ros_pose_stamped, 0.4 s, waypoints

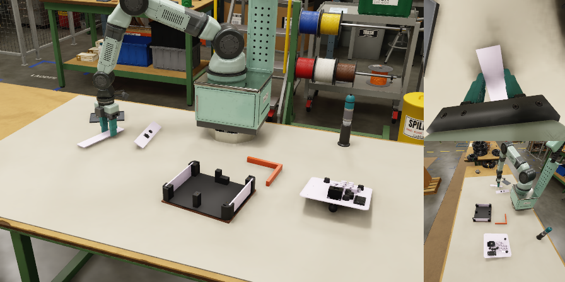R 193 -461 19, 0 0 -100, 31 95 0, 42. Camera 1645 509 829, -84 -31 -45, -34 94 0
pose: {position: {x: 0.1931, y: -0.4608, z: 0.0191}, orientation: {x: 0.155, y: 0.988, z: 0.000, w: 0.001}}
gripper: {position: 0.0421}

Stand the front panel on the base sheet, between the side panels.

pose: {position: {x: 0.2761, y: -0.3513, z: 0.0749}, orientation: {x: 0.138, y: 0.990, z: -0.002, w: 0.002}}
gripper: {position: 0.0324}
